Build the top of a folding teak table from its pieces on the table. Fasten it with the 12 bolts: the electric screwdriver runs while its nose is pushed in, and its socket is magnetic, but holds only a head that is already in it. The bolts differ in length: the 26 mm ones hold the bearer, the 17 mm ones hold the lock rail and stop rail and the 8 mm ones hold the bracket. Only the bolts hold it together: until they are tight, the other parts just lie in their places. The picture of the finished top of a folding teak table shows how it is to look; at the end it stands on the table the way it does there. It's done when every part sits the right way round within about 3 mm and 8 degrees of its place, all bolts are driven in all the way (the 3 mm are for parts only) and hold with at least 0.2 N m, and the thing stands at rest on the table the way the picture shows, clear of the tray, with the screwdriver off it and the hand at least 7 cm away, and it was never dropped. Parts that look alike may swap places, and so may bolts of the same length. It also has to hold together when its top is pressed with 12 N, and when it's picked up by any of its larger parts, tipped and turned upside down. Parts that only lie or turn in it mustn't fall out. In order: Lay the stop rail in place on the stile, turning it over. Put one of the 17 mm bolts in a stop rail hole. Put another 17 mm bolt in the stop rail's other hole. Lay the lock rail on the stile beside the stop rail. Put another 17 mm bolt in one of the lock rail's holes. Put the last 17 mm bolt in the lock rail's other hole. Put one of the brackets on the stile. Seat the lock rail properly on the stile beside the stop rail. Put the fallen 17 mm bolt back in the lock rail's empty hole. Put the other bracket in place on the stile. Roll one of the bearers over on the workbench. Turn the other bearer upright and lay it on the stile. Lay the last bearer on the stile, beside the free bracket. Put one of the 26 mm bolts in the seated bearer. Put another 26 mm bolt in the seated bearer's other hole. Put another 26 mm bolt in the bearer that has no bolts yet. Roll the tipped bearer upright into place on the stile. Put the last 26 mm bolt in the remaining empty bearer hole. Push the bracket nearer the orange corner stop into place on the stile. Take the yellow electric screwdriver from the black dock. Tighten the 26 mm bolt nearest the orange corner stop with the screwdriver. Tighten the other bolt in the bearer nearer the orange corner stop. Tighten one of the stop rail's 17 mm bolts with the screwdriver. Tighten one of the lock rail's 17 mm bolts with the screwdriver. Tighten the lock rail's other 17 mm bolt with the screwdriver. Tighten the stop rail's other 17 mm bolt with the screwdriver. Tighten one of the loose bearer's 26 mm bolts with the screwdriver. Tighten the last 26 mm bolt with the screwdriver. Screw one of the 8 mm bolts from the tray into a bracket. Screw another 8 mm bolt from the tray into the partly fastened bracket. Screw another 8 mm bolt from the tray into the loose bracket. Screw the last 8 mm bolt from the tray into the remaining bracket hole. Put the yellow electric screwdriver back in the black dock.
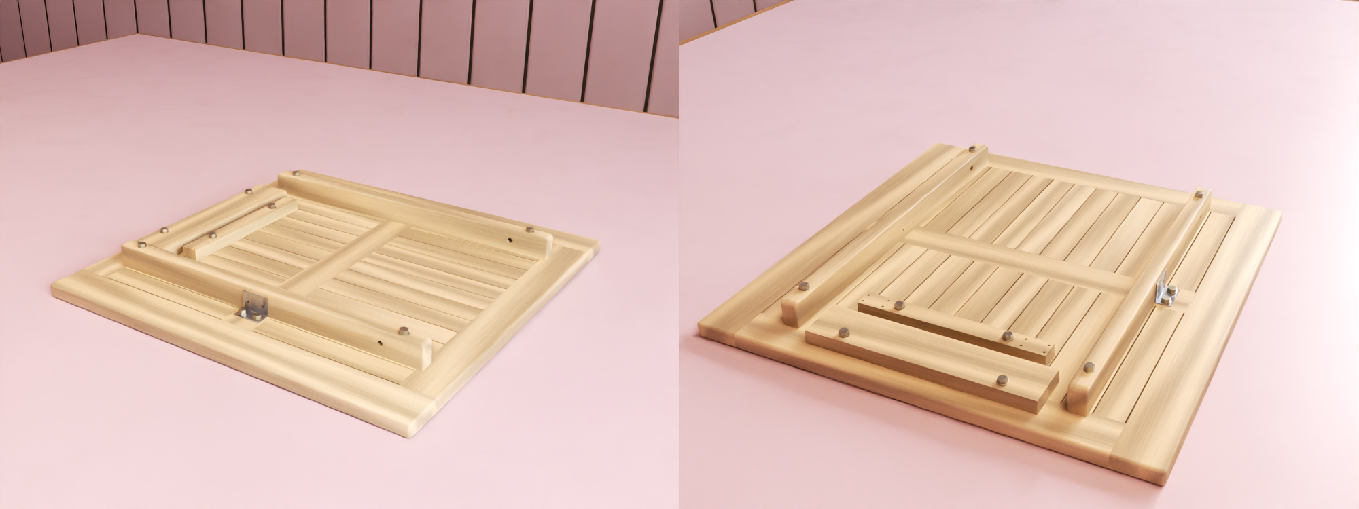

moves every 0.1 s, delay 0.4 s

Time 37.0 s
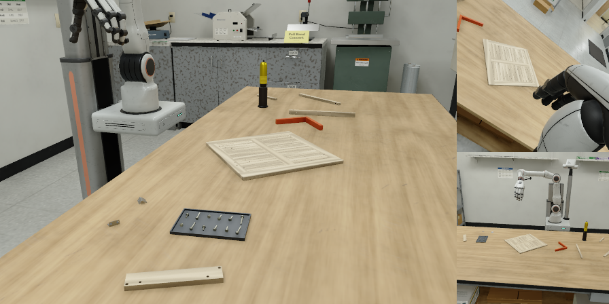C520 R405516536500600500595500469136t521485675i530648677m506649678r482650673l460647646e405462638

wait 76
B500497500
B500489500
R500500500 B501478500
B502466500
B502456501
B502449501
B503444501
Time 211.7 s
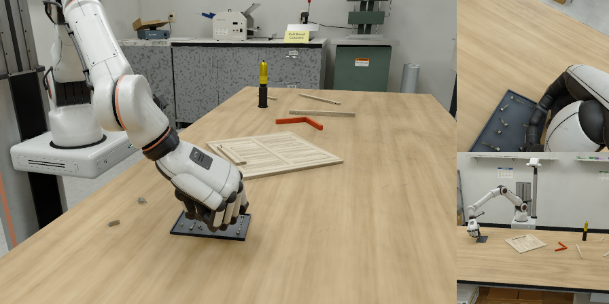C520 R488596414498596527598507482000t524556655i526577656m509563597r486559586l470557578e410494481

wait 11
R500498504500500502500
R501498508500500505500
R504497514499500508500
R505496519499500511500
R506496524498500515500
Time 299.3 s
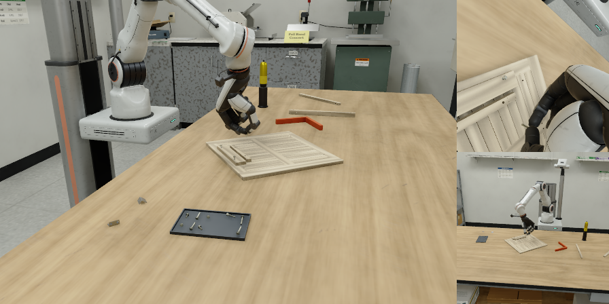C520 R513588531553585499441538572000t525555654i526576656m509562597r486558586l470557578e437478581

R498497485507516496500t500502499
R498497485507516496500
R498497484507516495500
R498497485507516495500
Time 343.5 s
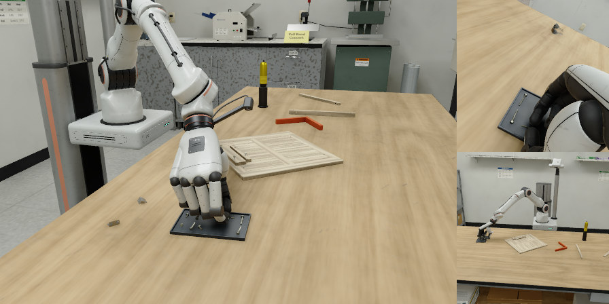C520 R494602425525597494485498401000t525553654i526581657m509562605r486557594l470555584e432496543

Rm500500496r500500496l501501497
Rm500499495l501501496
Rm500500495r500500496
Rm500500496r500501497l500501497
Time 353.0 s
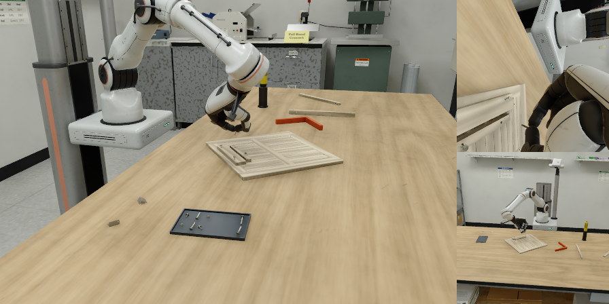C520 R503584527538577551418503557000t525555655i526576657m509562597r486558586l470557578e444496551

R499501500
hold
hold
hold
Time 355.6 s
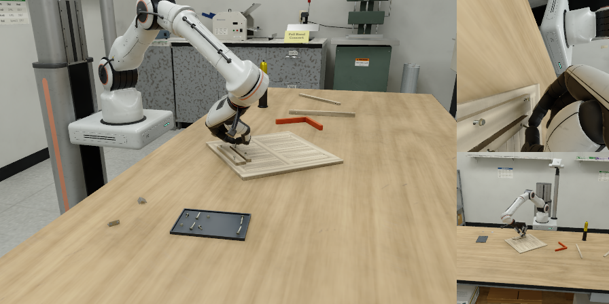C520 R503594526538577551418503557000t525555655i526576657m509562597r486558586l470557578e445499549

R498501500500500499500
R498501499502500498500
R498500498504500497500
R498500498507500495500
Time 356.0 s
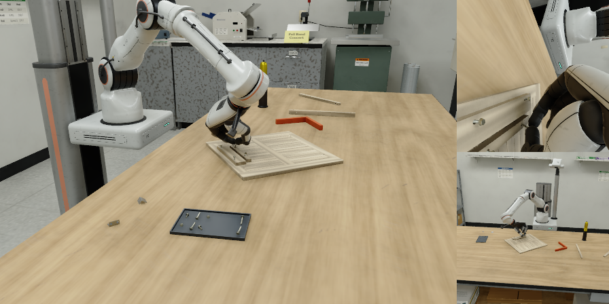C520 R503594527538577551418503557000t525555655i526576657m509562597r486559586l470557578e445499549

R498501498508500494500
R497501498508500494500
R498501498506500495500
R499501500503500497500
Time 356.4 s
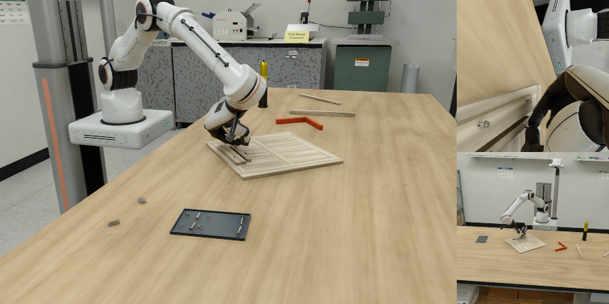C520 R503594526541573554418503557000t525555654i527576657m509562597r486559586l470557578e445500548

R499500501
hold
hold
hold
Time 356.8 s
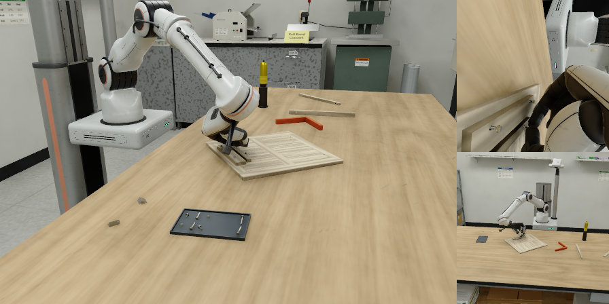C520 R503595526546564562418504558000t525556654i527576656m509562597r486559586l470557578e444504544

hold
R500500501
hold
Rt500501500i500499500
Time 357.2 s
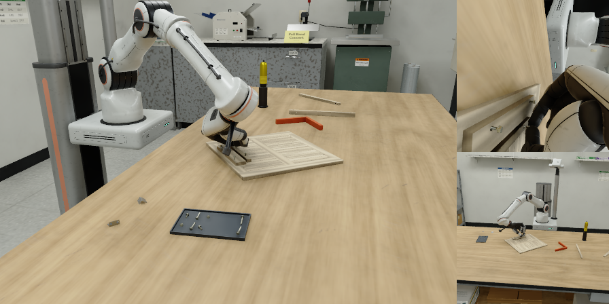C520 R502595526547563562418504558000t525556654i527575656m509562597r486559586l470557578e444505544

Rt500499500i500501500
Rt500498500i500502500
Rt500497500i500503500
Ri499504500m500500503r500499503l500499502
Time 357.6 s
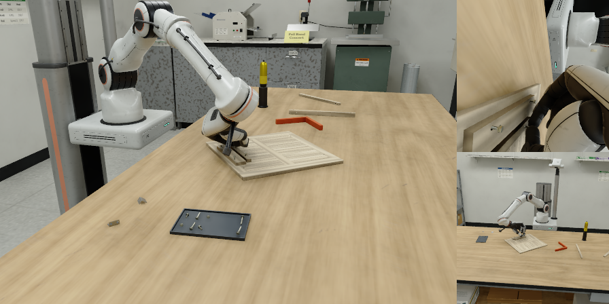C520 R503595526547563562418504558000t524556654i527575656m509562597r486559586l470557578e444505544

Ri499504500m500500506r500499505l500499504
Rm500500507r500499506l500499505
Rm499500503r500499504l500499504
Rm499500503r500500503
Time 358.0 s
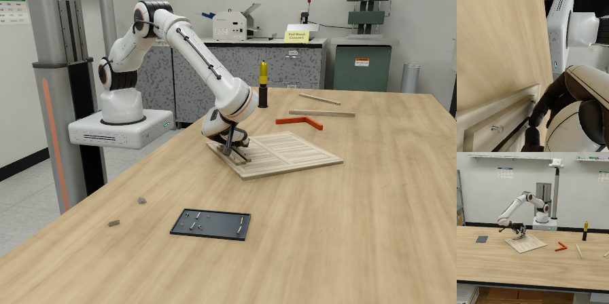C520 R503595526547563562418504558000t524553654i526578656m509562597r486559586l470557578e444505544

hold
Rm500500502
hold
hold
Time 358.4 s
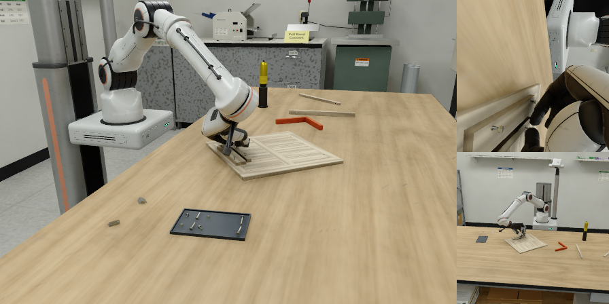C520 R503595526547563562418504558000t524553654i526581656m509562603r486557592l470556584e444505544

hold
hold
R499498500
R498496499
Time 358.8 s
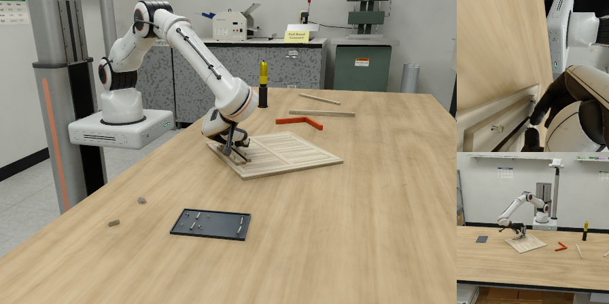C520 R503595526547563562418504558000t524552654i526581656m509562605r486557593l470555584e444505544

R497493498
R497489498
R498486498
R498484499
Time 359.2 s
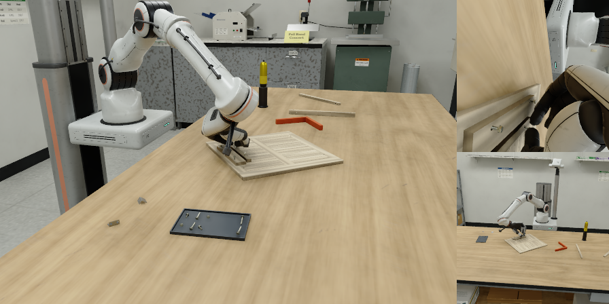C520 R502594526547563562418504558000t524552654i526581656m509562605r486557593l470555584e444505544

R498484499
R499489500
hold
hold
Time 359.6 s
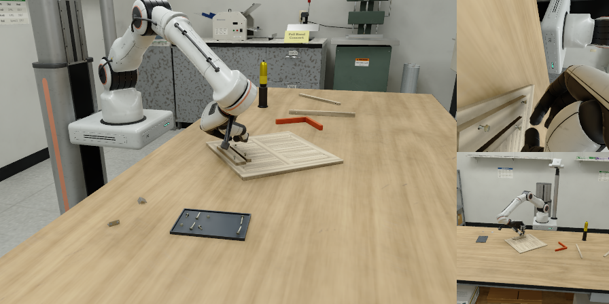C520 R502590524547563561419504558000t524552654i526581656m509562605r486557593l470555584e443503544

hold
hold
hold
hold
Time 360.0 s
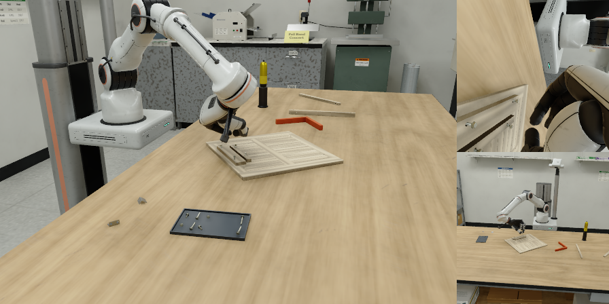C520 R501586524547563562419504558000t524552654i526581656m509562605r486557593l470555584e442502545

hold
hold
hold
hold
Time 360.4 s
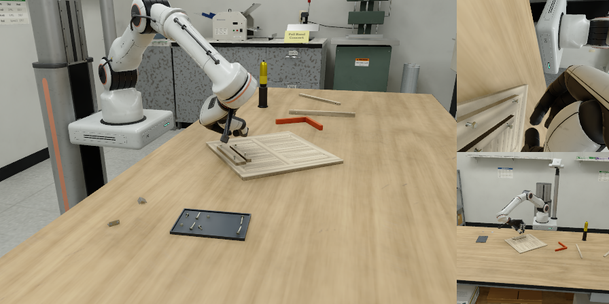C520 R501586524547563562418504558000t524552654i526581656m509562605r486557593l470555584e442502545

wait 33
B496494500
B489482500
B482469500
B476459500
B473454500
B472452500
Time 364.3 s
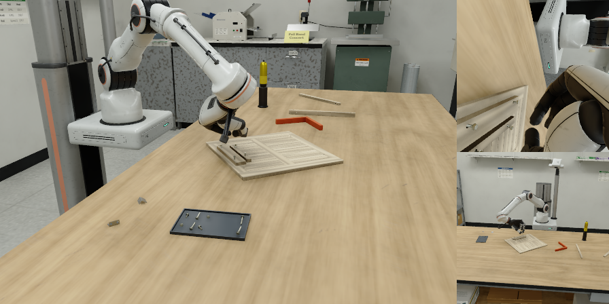C520 R501586524547564562418504558000t524552654i526581656m509562605r486557593l470555584e441502544

B473454500
B477461500
B482471500
B490483499
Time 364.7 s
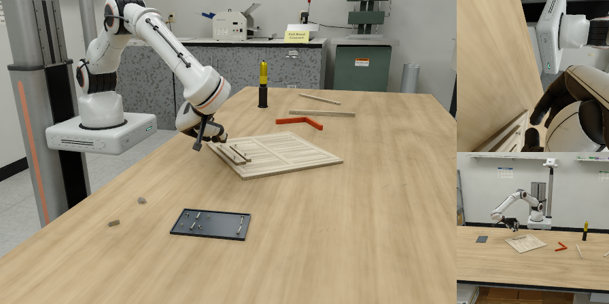C520 R484586508547563562418504558000t524552654i526581656m509562605r486557593l470555584e427502531

hold
hold
hold
hold
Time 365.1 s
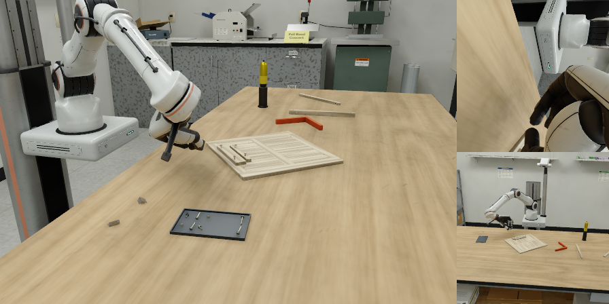C520 R470586496547563562419504558000t524552654i526581656m509562605r486557593l470555584e412502518

hold
hold
hold
hold
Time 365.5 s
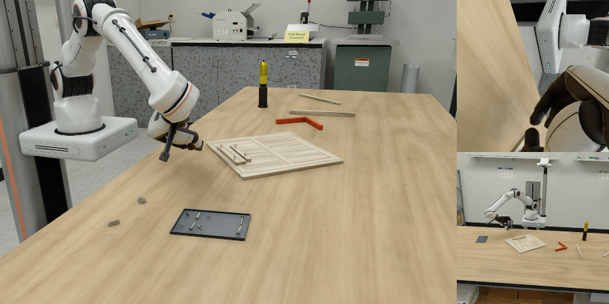C520 R470586496547563562419504558000t524552654i526581656m509562605r486557593l470555584e411502516

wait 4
Rt500497504i499505506
Rt500481516i496522518
Rt499458523i494547522
Rt500441516i496555512
Ri500538502
Rt498474498i502519497
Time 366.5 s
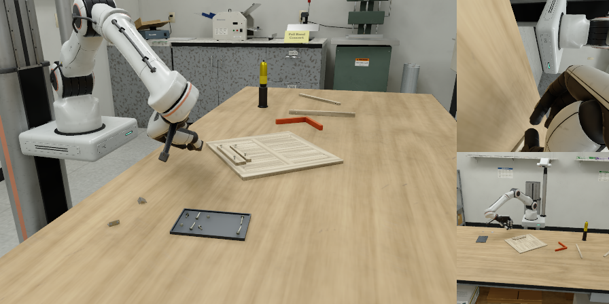C520 R470586496547563562419504558000t524552655i525582658m509562605r486557593l470555584e411502516

Rt497489498i501509499
hold
hold
Rt500499500
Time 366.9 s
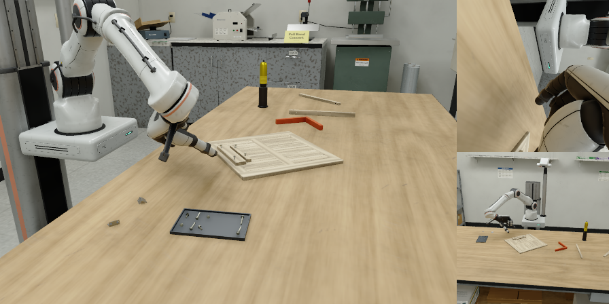C520 R470586496547563562419504558089t524492677i521642678m509562605r486557593l470555584e411502516

hold
R499499500t500510501i500495501
R498498499499498499500t500516501i500489501
R497498496497495499500t500515501i500489501
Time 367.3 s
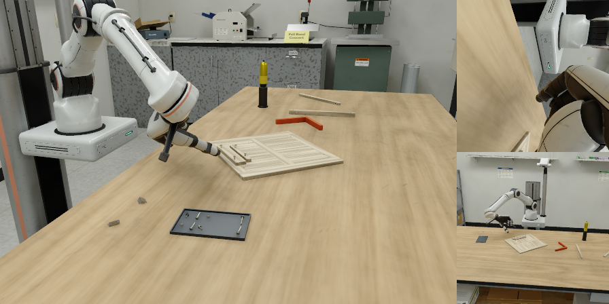C520 R470586496547563562419504558099t521484675i521646677m509562605r486557593l470555584e411502516

R497497494496491498500t500512500i500492499
R496496491495488497500t500513500i500492499
R495495489493486496500t500513500i500490499
R494495487492484496500t500513500i500489500
R494496487492483496500t500511500i500488500
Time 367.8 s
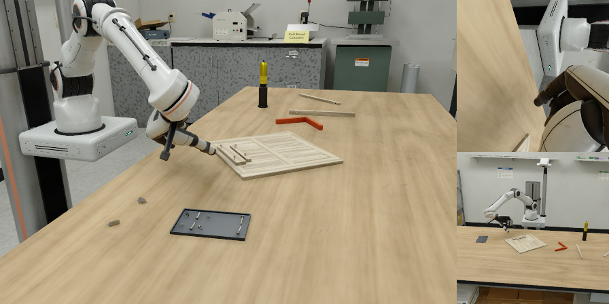C520 R470586495546564562417505556081t521497676i521637679m509562605r486557593l470555584e411502516

R494496487492484496500t500510500i500487500
R494496487492484496500t500509500i500488500
R494496488492484496500t500509500i500488500
R494496488492484496500t500509500i500488500
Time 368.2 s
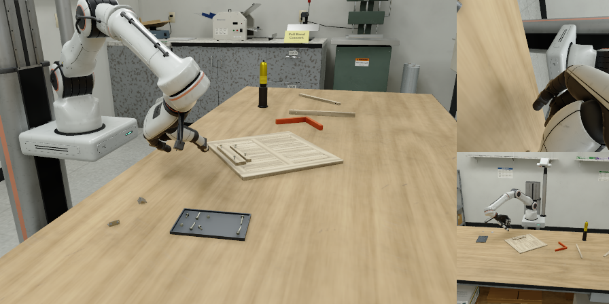C520 R467584490536568564408515536058t521514677i521623678m509562605r486557593l470555584e413503517

R493496488492484496500t500509500i500488500
R493497488492484497500t500509500i500495500
R494497487491484497500t500503500i500495500
R494497487491484496500t500503500
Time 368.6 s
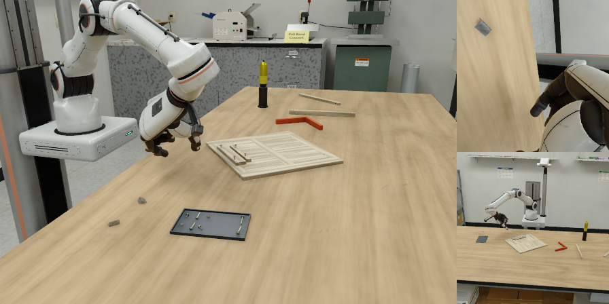C520 R464584484524573564403524510038t521525677i521608678m509562605r486557593l470555584e414501520

R493497488491484496500t500501500
R493498489492484496500t500505499i500494499m500500498r500500498l500500498
R493498489492484496500t501509498i501490498m500500495r500500496l501500496
R493498489491484496500t501510498i501490498l501501496
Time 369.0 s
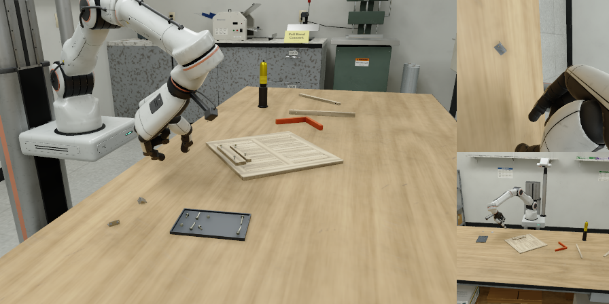C520 R460583478513579560406528483024t521535677i522598678m509562605r486557593l470555584e414497523

R492498489491484495500t500498501i499503501m500500503r500500502l500500502
R492498489491484495500m500500503l500500503
R492498488491485496500m500500503
R493498489491485496500m500500502l500500501
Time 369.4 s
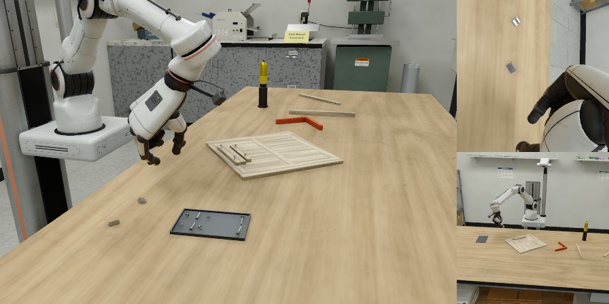C520 R457583472504584554415531457016t521540676i522592677m509562603r486558592l470555582e411490528

R493499489492484496500l500500501
R492499490492484496500
R491499490491484495500
R491500490491484495500
